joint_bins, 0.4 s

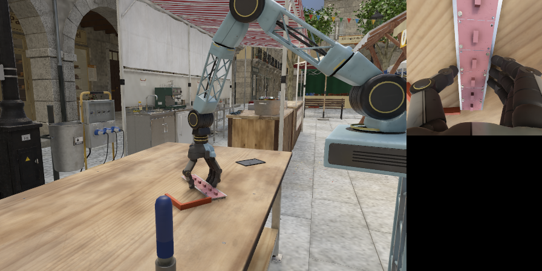R joints -18 48 -16 110 26 26 106, 673 47 784, -1 -2 -100, -54 -84 2, 69, tips 0 -48 175, 30 44 178, 0 44 178, -30 44 178. Torso joints 516. Base. Camera 82 1012 1177, 51 -84 -16, -86 -52 0

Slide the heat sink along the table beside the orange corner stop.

129 129 128 126 128 129 128 91 128 128 128 128 128 128 128 128 128 128 128 128 128 128 128 128
